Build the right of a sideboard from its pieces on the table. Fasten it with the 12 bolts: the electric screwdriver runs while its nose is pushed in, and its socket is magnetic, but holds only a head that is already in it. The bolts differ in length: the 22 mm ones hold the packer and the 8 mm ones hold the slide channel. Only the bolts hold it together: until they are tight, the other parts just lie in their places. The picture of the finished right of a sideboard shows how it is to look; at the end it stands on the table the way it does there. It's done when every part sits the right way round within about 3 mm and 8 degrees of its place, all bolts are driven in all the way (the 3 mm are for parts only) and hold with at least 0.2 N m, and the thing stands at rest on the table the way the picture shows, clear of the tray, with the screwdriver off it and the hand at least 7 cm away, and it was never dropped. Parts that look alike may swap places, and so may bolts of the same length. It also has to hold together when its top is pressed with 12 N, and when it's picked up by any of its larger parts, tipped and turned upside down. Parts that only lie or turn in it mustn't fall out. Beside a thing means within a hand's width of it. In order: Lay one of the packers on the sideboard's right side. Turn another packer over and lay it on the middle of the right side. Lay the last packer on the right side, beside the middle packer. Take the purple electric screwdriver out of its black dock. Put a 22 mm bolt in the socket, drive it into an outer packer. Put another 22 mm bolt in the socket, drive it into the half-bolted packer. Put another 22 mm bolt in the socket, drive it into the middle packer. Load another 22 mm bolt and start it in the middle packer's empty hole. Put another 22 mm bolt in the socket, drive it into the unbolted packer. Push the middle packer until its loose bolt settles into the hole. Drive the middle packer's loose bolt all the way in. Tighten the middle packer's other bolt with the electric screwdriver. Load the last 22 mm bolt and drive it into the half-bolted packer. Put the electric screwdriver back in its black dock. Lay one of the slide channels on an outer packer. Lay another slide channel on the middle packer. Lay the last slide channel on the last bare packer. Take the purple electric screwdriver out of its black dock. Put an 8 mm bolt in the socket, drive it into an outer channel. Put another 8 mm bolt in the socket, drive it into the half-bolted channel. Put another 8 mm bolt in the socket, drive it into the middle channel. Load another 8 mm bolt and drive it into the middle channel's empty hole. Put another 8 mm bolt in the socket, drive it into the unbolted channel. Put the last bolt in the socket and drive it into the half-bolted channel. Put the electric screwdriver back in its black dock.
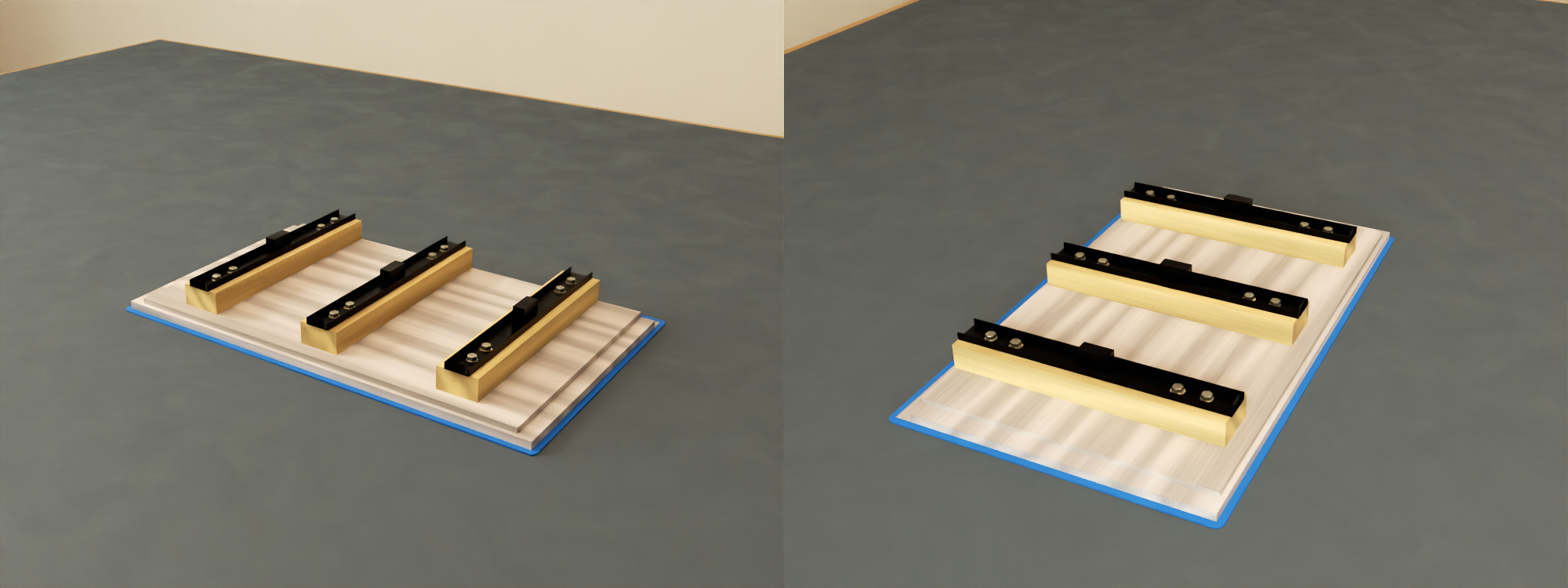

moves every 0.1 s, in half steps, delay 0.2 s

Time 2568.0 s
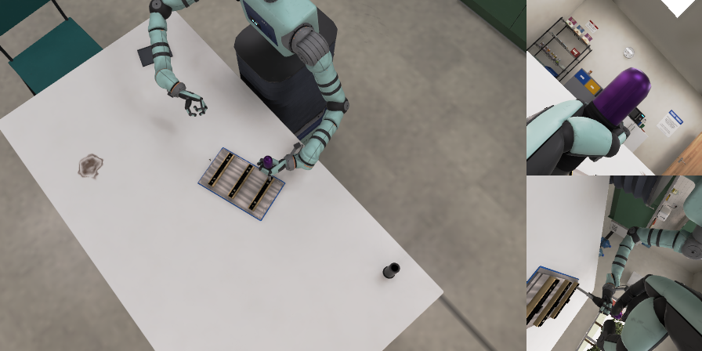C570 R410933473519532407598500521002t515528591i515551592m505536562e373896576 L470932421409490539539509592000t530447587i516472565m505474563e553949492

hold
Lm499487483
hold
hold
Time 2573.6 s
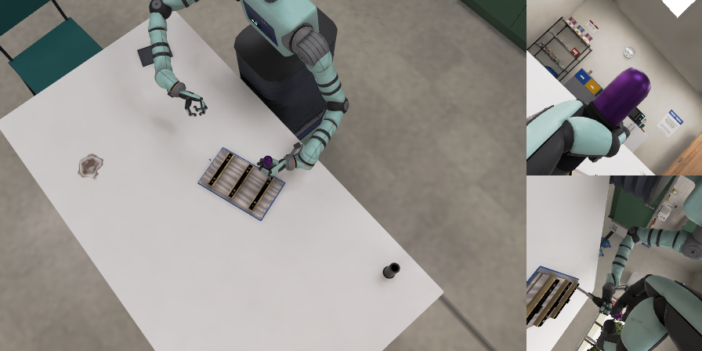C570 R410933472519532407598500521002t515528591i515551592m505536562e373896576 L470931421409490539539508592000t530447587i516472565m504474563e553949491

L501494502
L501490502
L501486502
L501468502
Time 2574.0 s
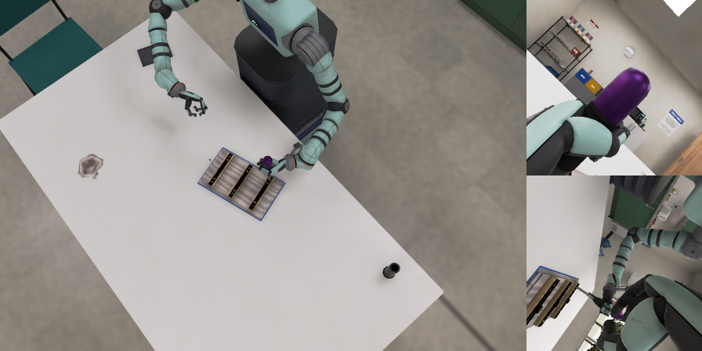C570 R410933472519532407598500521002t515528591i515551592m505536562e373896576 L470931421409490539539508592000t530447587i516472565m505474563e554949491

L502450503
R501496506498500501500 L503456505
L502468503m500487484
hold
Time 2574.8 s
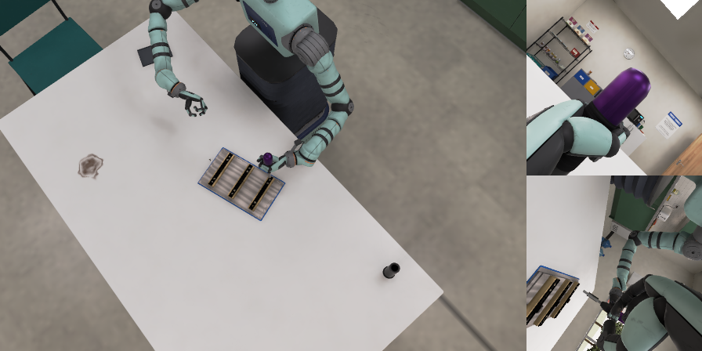C570 R410933472519532407598501521002t515528591i515551592m505536562e373896577 L470921420409488539539507592000t530447587i516472565m505474563e557946488

Li501491476
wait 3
Lm499487484
B500502500
B500512500
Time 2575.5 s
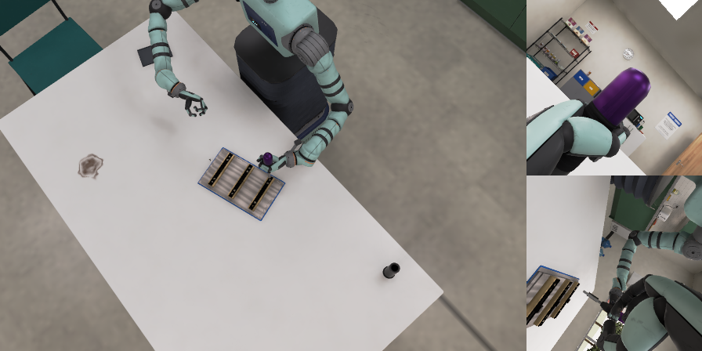C570 R410933472519532407598501521002t515528591i515551592m505536562e373896577 L470922421409489539539508592000t530447587i516472565m505474563e557946488

B500526500
B500540500
Li501491476m500487484 B500550500
L509500492 B500555500
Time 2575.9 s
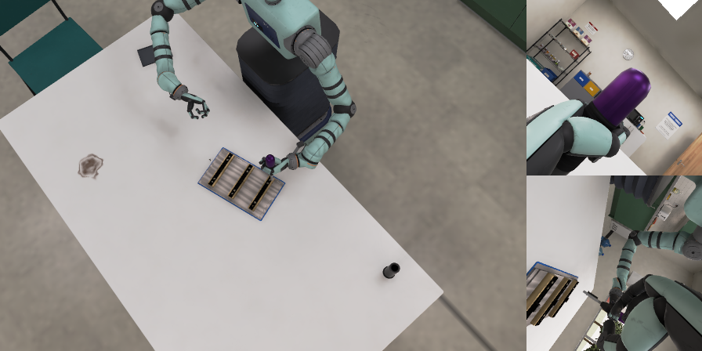C570 R416933465519531407598500521002t515528591i515551592m505536562e380896568 L476921414409489539538508592000t530447587i516472565m504474563e564946480

Lm501487484 B500555500
B500550500
B500541500
B499528500
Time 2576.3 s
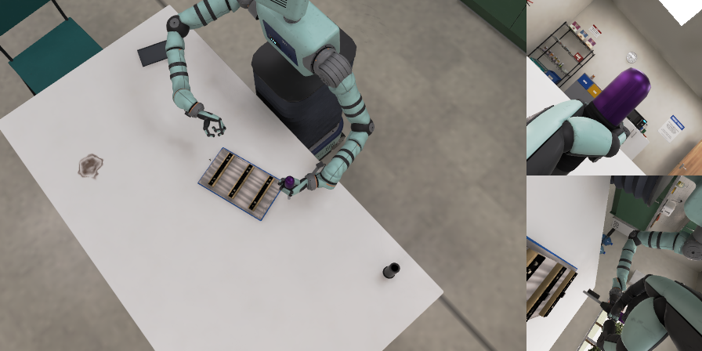C570 R433933445519532407598501521002t515528591i515551592m505536562e396896550 L493922393409488539538508592000t530447587i516472565m505474563e579946462

B499513500
hold
hold
hold
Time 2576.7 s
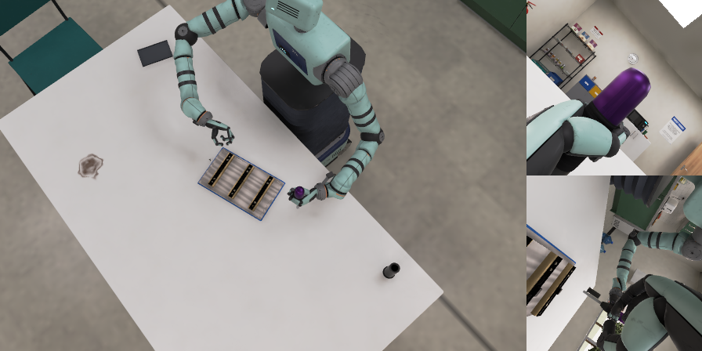C570 R438933440519532407598501521002t515528591i515551592m505536562e401896545 L498922389409489539539508592000t530447587i516472565m505474563e584946456

hold
hold
hold
hold
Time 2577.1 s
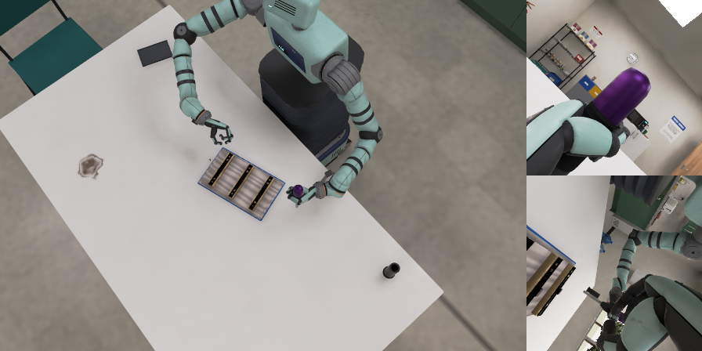C570 R437933440519532407598501521002t515528591i515551592m505536562e401896545 L498922388409489539539508592000t530447587i516472565m505474563e584946456

hold
Li500491476
hold
hold
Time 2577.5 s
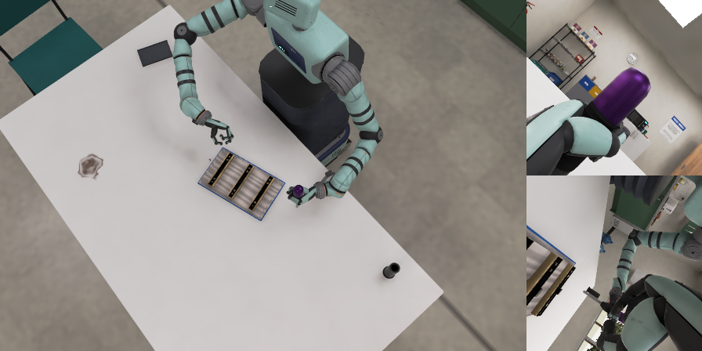C570 R437933441519532407598501520002t515528591i515551592m505536562e401896545 L497921389409489539539508592000t530447587i516472565m505474563e584946457

hold
hold
Li501491476
hold
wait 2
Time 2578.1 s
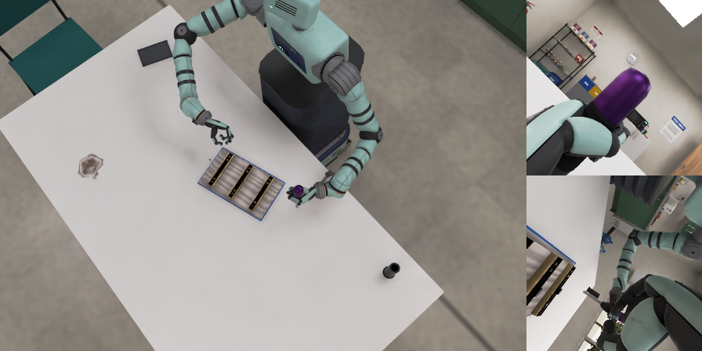C570 R437933440519532407598501520002t515528591i515551592m505536562e401896545 L497922389409489539539508592000t530447587i516472565m505474563e584946457

hold
hold
hold
hold
hold
hold
Lm500487484
hold
Li502491476
hold
hold
hold
hold
Li501491476
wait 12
Li500491476
hold
hold
hold
hold
Li501491476
hold
hold
R500494504501504497500
R496488505504516491500
R492480507508528482500
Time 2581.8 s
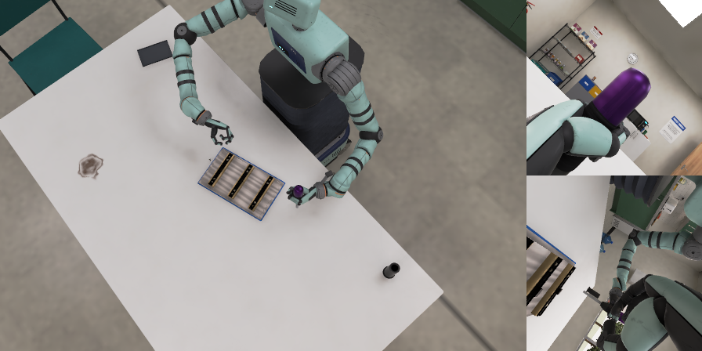C570 R437933441518532407598500519002t515528591i515551592m505536562e401896545 L497922389409489539539508592000t530447587i516472565m505474563e584946457

R491472508512540473500
R491468508514548467500
R490466506514550467500
R489468504514550467500
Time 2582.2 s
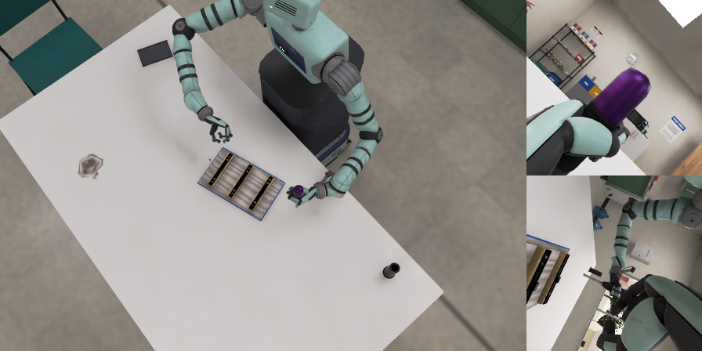C570 R435928441498539408597480489002t515528591i515551592m505536562e398896552 L497922389409489539539508592000t530447587i516472565m505474563e584946457

R489468504514550467500
R489472504515550469500i500499500
R486478503515552469500 Li502491476
R486486503514552467500
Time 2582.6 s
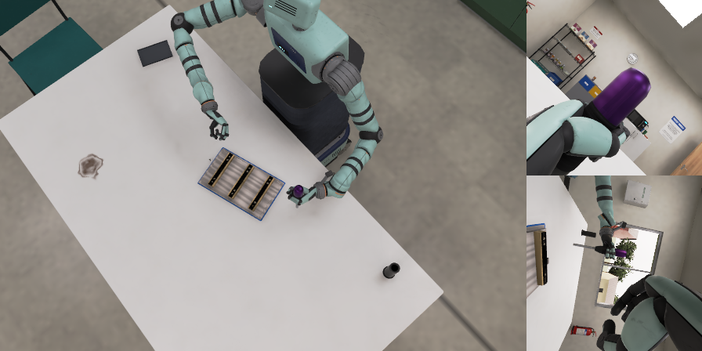C570 R432923442478551417581462456002t515528591i515551592m505536562e397894555 L497922389409489539539508592000t530447587i516472565m505474563e584946457

R486496503514550467500
R483506503515550469500
R483514503515552469500
R482524501515552469500
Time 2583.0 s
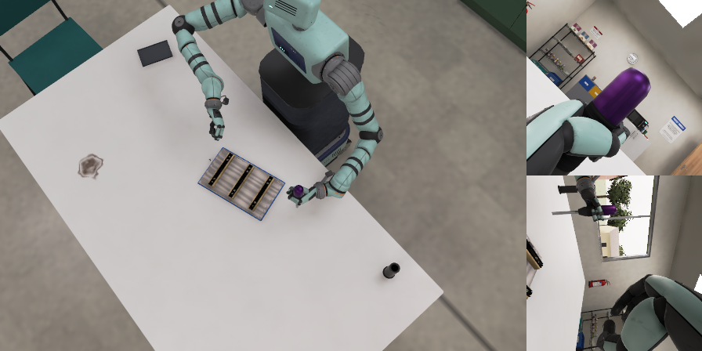C570 R428923443463570438541453422002t515528591i515550592m505536562e399898553 L497922389409489539539508592000t530447587i517472565m505474563e584946457

R482534501515552469500e524538466 Li501491476
R483544503515552469500
R485552502515552469500
R484562500516550468500
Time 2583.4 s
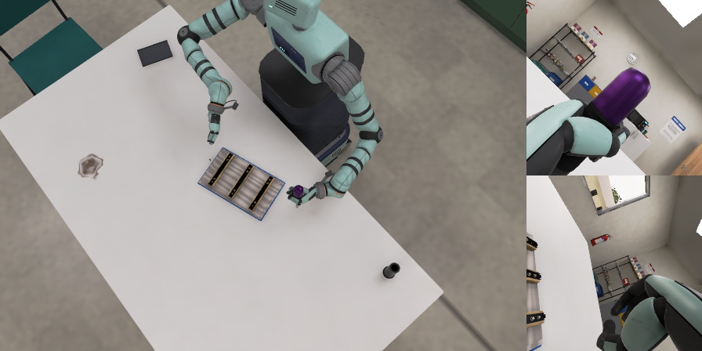C570 R424931443463585462495458409002t515528591i515550592m505536562e404907546 L497922389409489539539508592000t530447587i516472565m505474563e584946457

R481568499516550468500e536542466
R479576500515552469500
R480580502515552469500
R481582504514552467500
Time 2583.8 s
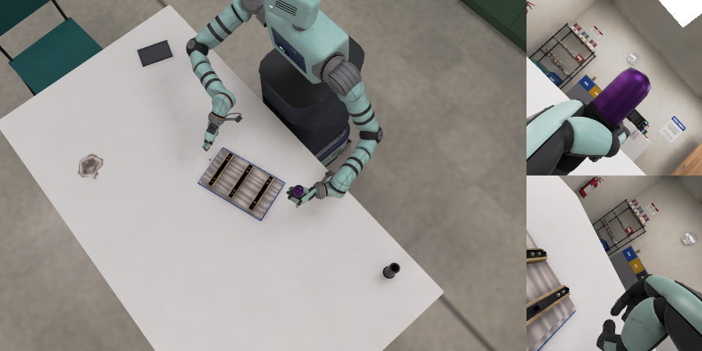C570 R420947443477596485452476416002t515528591i515550592m505536562e412917539 L497922389409489539539508592000t530447587i516472565m505474563e584946457

R481584506514550467500e540526468
R482574508514546472500
R485556506511536478500
R491534505508522486500
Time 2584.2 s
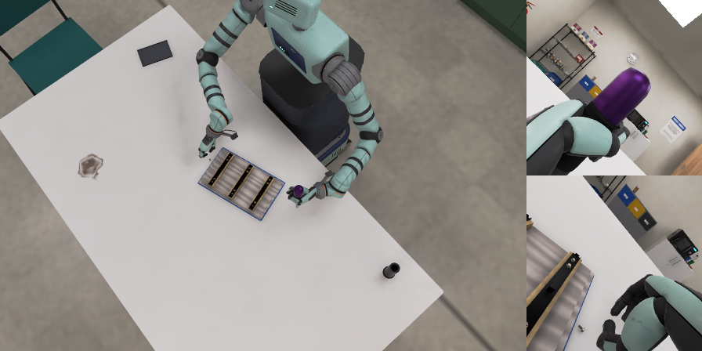C570 R417965444499600501421500439002t515528591i515550592m505536562e421923533 L497922389409489539538508592000t530447587i516472565m505474563e584946457

R497512502503510494500 Li500491476
R501500502
hold
hold
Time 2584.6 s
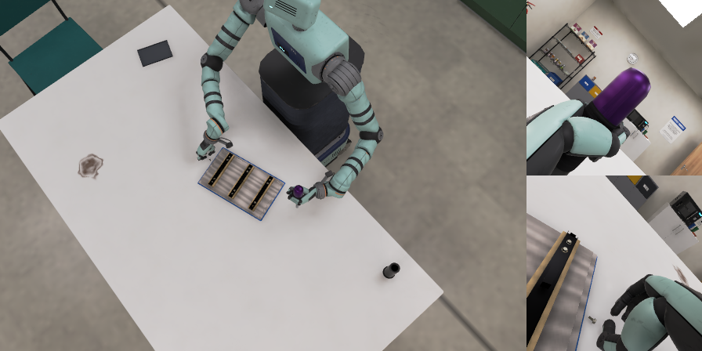C570 R416970445507600505415508448002t515528591i515550592m505536562e423924530 L497922389409489539539508592000t530447587i516472565m505474563e584946457

hold
Li501491476
hold
hold
hold
hold
hold
hold
hold
hold
hold
hold
hold
Li502491476
hold
hold
hold
hold
hold
Li501491476
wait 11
Li500491476
hold
hold
hold
hold
Li501491476
hold
hold
hold
hold
hold
hold
Lm500487483
hold
hold
hold
hold
Li502491476
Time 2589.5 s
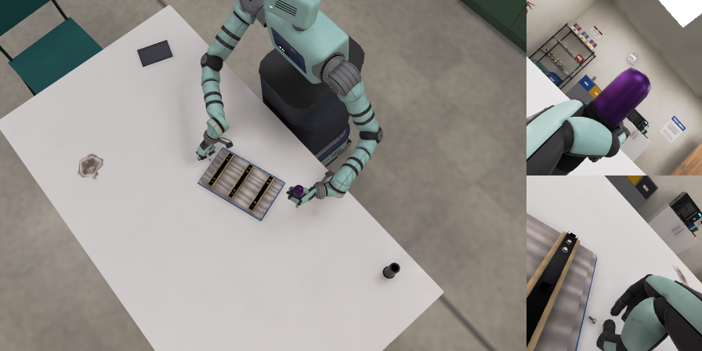C570 R416971445506600504415508448002t515528591i515550592m505536562e423924530 L497922389409489539539508592000t530447587i516472565m504474563e584946457

hold
hold
hold
hold
hold
Lm500487484
Li501491476
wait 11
R502506499498494504500 Li500491476
R506520494496486505500
R506522494496484505500
R504518495498488504500
R503512498
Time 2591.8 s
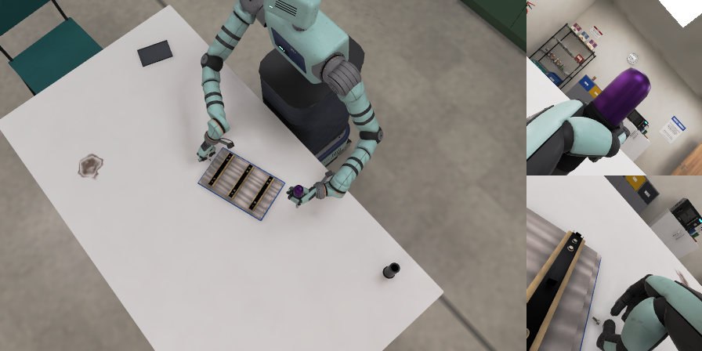C570 R416974443504600503418505442002t515528591i515550592m505536562e423925531 L497922389409489539539508592000t530447587i516472565m504474563e584946457

R501510502498498501500 Li501491476
hold
R501500502
hold
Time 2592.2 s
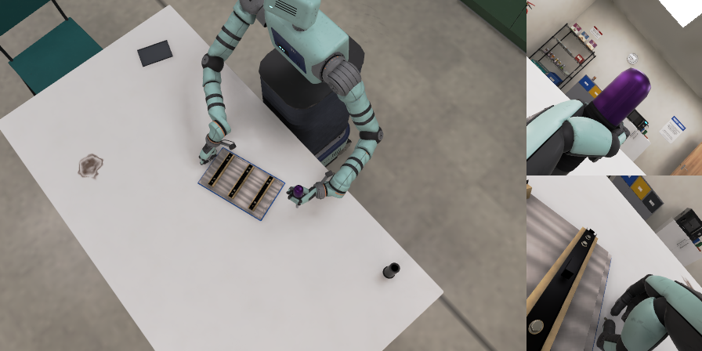C570 R417977443502600502421503439002t515528591i515550592m505536562e424926531 L497922389409489539539508592000t530447587i516472565m504474563e584946457

Rt499501500i500498500
Rt500505500i501495500
R500496504i501495500
Rt500504500i501494500
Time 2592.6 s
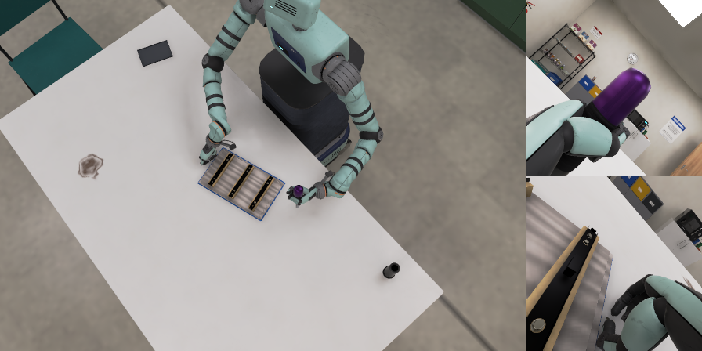C570 R417978442502600502421503439001t515529591i515550592m505536562e424926531 L497922389409489539539508592000t530447587i516472565m504474563e584946457

Rt500503500
Rt500499500i500499499
Rt500501498i500498498m500501499 Li502491476
Rt500502498i500497498m500500498
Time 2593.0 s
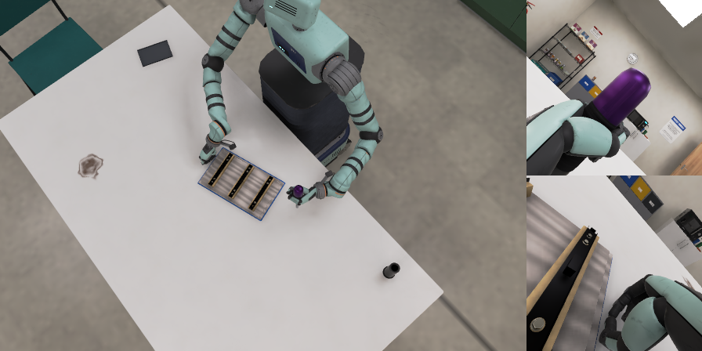C570 R417977443502600502421503439000t515533591i516545593m505536562e424926531 L497922389409489539539508592000t530447587i516472565m504474563e584946457

Rt500503498m500500497 Lm501486484
hold
Rm500500497
hold
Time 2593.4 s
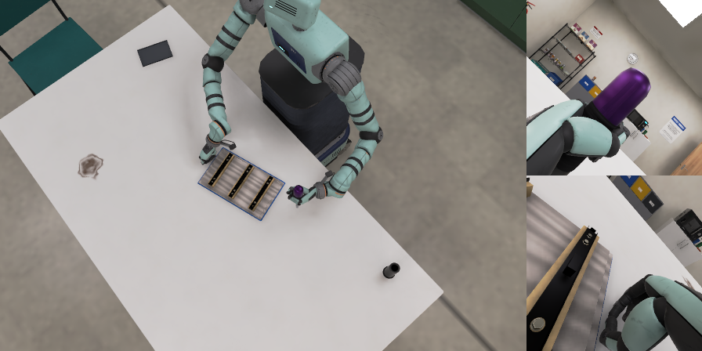C570 R417978443502600502421503439000t515533590i516544592m505536560e424926531 L497922389409489539539508592000t530447587i517472565m505474563e584946457

Rm500500498 Li501491476
Rm500501498
hold
Lm500486484
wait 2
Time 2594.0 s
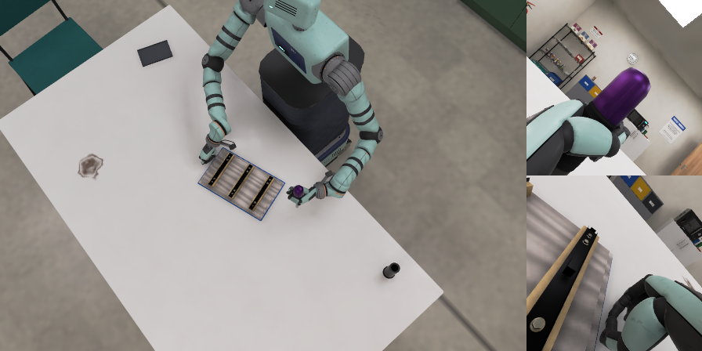C570 R417978443502600502421503439000t515533590i516544592m505537556e424926531 L497922389409489539539508592000t530447587i516472565m505474563e584946457

hold
hold
Li500491476m499487484
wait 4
Rt501502500 L498492504i501491476
R502492503500502500500 L491482505
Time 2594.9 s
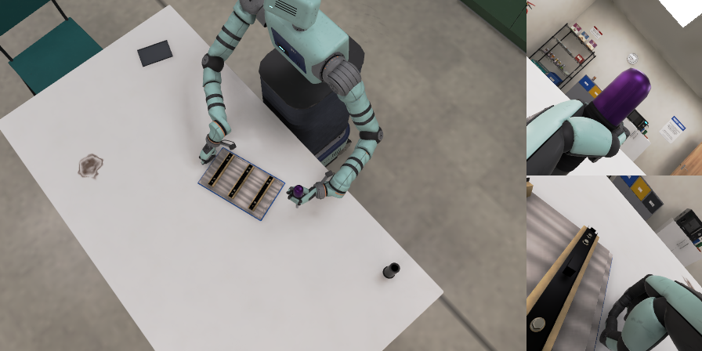C570 R417978443502600502421503439000t515533590i516544592m505537556e424926531 L497922389409489539539508592000t530447587i516472565m504474563e584946457

R504486502502500503500t500501500m500500501 L479470507499504498500m501487484
R502476503510494513500 L450460512499508498500
R498468504517490522500i500498499m500499502 L422452517499512498500
R496468505518484524500 L410450519499512498500
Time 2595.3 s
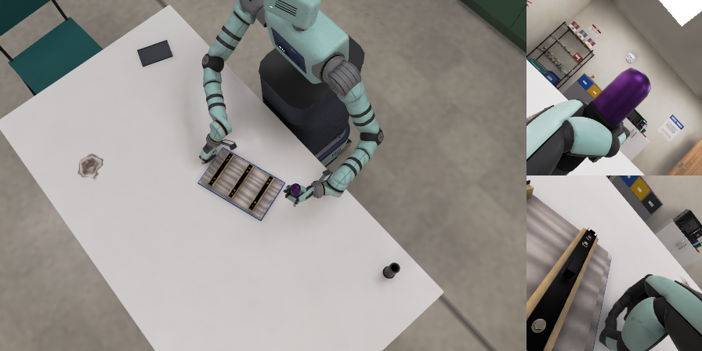C570 R417975443497600506422502438000t515533590i516544592m505537556e424925530 L491916390410489542542508591000t530447587i516472565m505474563e583944452

R492472507519480521500e494476485 L406448521499512498500
R491472508519480521500 L408448524499512498500
R492470509519480521500i500499499 L412448527499512498500i502491476
R493470508517478522500m500500501 L414448526499514498500
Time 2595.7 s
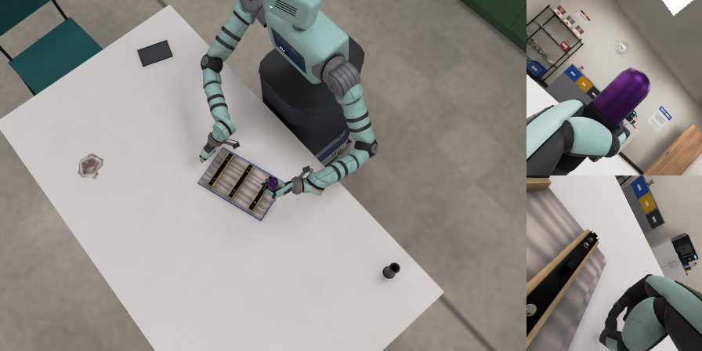C570 R415969444478596518431498428000t515533590i516544592m505536558e423920527 L470906394415489551551508586000t530447587i516472565m505474563e575939437

R493468508516478523500 L414450526499514498500
R492466509514480524500i500498499 L416450529499512498500
R492466509513480527500 L418452533499512498500
R492462509511480528500 L419454536499512498500
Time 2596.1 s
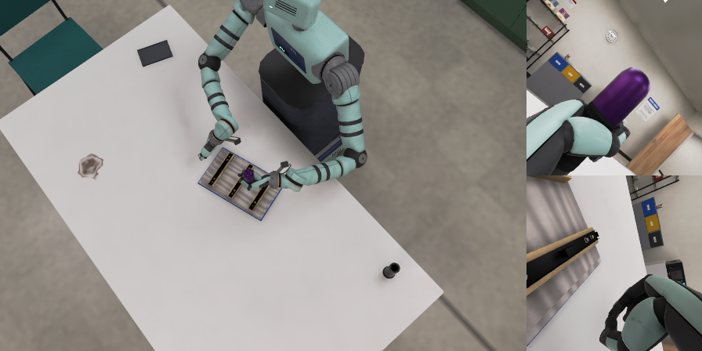C570 R412963446458587525445497417000t515533590i516544592m505536558e421917526 L451896400421489560560507580000t530447587i516472565m505474563e561931425

R491462512510480526500 L420454538498514497500
R491462512510480526500e480476505 L424456541498514497500
R493464511509480527500 L427458546499514498500i501491477
R493464511509478527500 L428462555499514498500
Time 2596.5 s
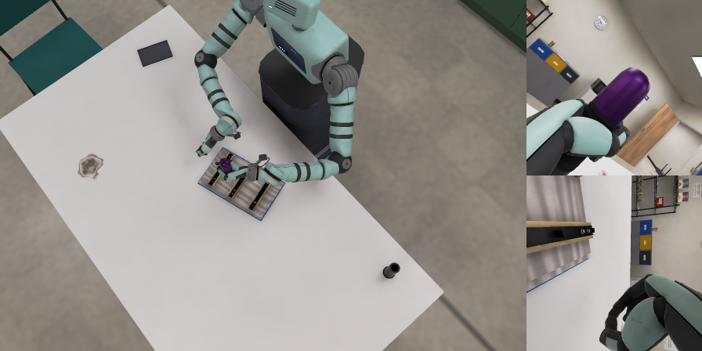C570 R409954447437574523460494409000t515533590i516544592m505536558e418913527 L433888408428490569569507572000t530447587i517472565m505474563e545925419

R491462512509478527500 L430466563499514498500
R491462512509480527500 L435470569499514498500
R491462512509480527500 L441474575499516498500
R488462511509480527500 L448480582499516498500
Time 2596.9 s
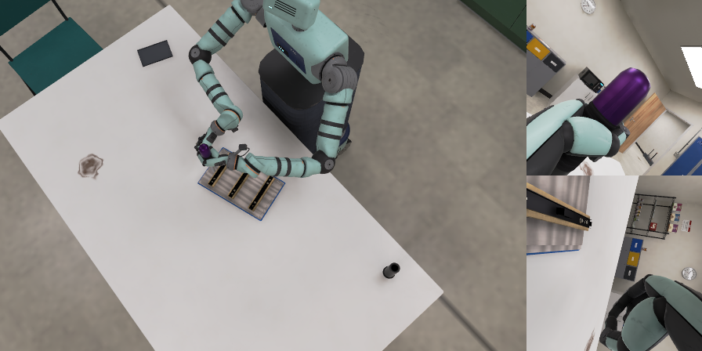C570 R406946449419557515477493403000t515533590i516544592m505536558e413909530 L418881421437490577577507564000t530447587i516472565m505474563e529920419

R488464511509480527500 L450480590499516498500m499487484
R491462512509478527500e477460513 L452480594499518498500
R491462512508480526500 L454480593499518498500
R492468509506484522500 L455480595499516498500
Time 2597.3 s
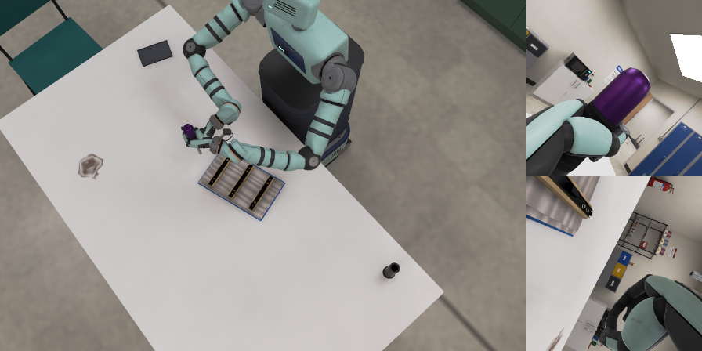C570 R403938451407538504495497400000t515533590i516544592m505536558e408902534 L406878440448490585585506553000t530447587i516472565m504474563e516917422

R493478508504490516500 L458482593499516498500
R497488506502496508500 L466486574497514499500i501491477
R501494502 L478488551497510499500
L491492528m501487484
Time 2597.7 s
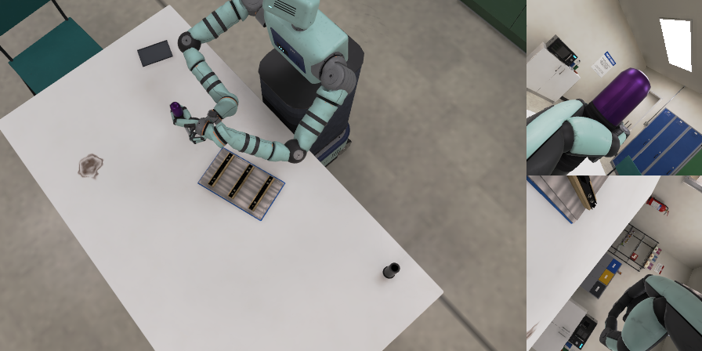C570 R401933452404526497504500400000t515533590i516544592m505536558e405897536 L397875458458490590590506542000t530447587i516472565m504474563e504914428

hold
L504494502
hold
hold
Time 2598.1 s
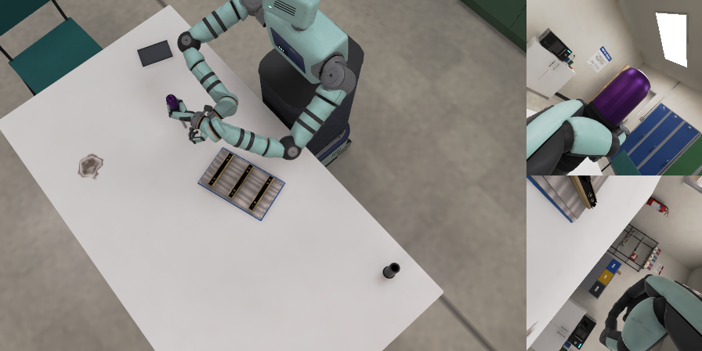C570 R401933452404526497503500400000t515533590i516544592m505536558e405897536 L396875462460490591591505540000t530447587i516472565m505474563e502913429

hold
hold
hold
hold
hold
hold
hold
hold
hold
hold
hold
Lm500487484
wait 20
Lm499487484
Rt501501499
hold
hold
Lm500487484
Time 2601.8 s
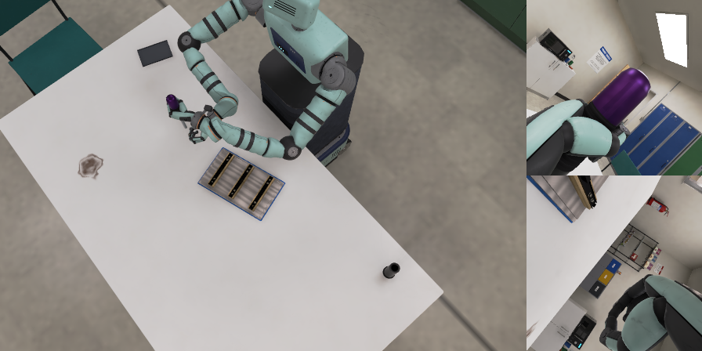C570 R401933452404526497503500400000t515533590i516544592m505536558e405897536 L396874462460490591591505541000t530447587i516472565m504474563e502913429

hold
Lm501487484
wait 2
Rt500501500
hold
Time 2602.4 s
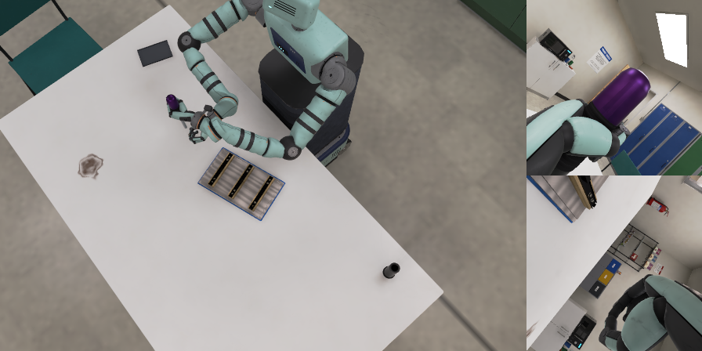C570 R401933452404526497503500400000t515533590i516543592m505536558e405897536 L396874462460490591591505541000t530447587i516472565m505474563e502913429

hold
hold
hold
hold
